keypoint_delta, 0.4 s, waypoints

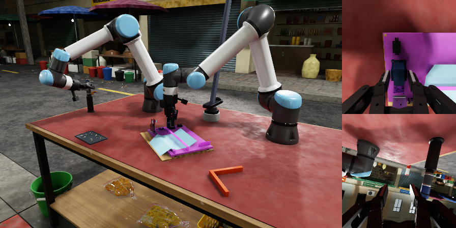R -498 292 1402, 46 36 82, -89 25 39, 49. L -2 421 1169, 0 100 0, 40 0 -92, 40. Camera 482, 0 31 95, 100 0 0

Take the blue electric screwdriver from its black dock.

R446583526483439529478408526 L500500500500500500500500500
